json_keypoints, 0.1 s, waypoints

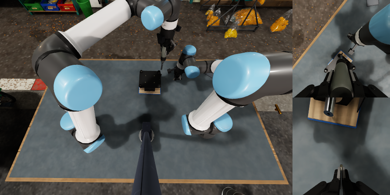R 450 -236 58, -2 7 -100, 99 17 -1, 2. L 462 -107 337, 1 -2 -100, -76 -65 0, 36. Camera -99 1 842, 43 0 -90, 1 -100 0
{"right": {"points": [452.2, -244.7, 177.5, 439.1, -237.6, 58.0, 460.3, -234.0, 57.8]}, "left": {"points": [460.6, -105.0, 456.7, 440.7, -125.1, 336.8, 482.9, -89.0, 336.6]}}

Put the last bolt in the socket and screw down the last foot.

{"right": {"points": [462.4, -271.7, 183.0, 440.6, -241.3, 68.5, 460.2, -237.2, 67.6]}, "left": {"points": [459.2, -122.3, 466.3, 446.1, -142.9, 346.5, 473.5, -105.3, 346.1]}}
